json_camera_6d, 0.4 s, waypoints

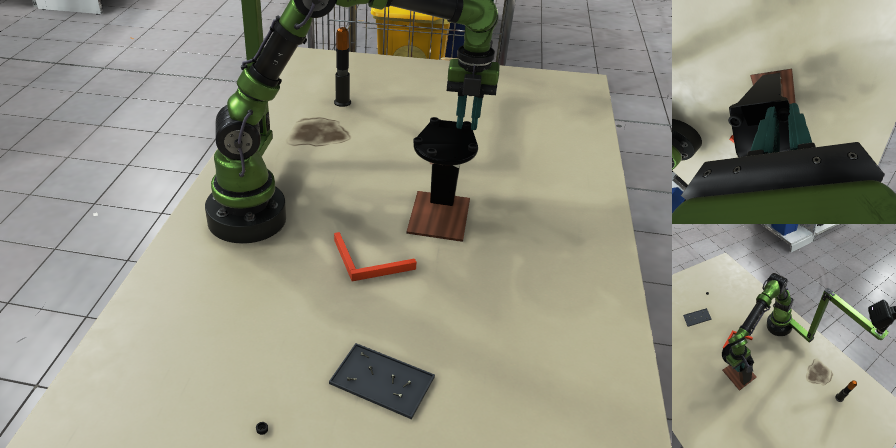R 267 -209 1397, 0 80 60, 98 12 -17, 18. Camera 898, -1 -79 -61
{"arm": {"position": [0.267, -0.209, 1.397], "rotation": [0.205, -0.589, 0.782, 0.979, 0.121, -0.165], "gripper": 0.018}}

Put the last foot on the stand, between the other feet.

{"arm": {"position": [0.268, -0.211, 1.396], "rotation": [0.204, -0.589, 0.782, 0.979, 0.121, -0.165], "gripper": 0.033}}
